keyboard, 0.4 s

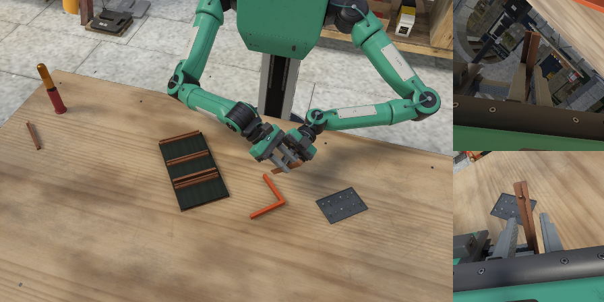R 194 923 710, 73 55 -42, -57 14 -81, 31. L 187 973 739, -57 14 -81, 73 54 -42, 8. Base. Camera 1122, 0 77 64, 100 0 0

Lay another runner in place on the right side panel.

R> x31 L> d1 z23
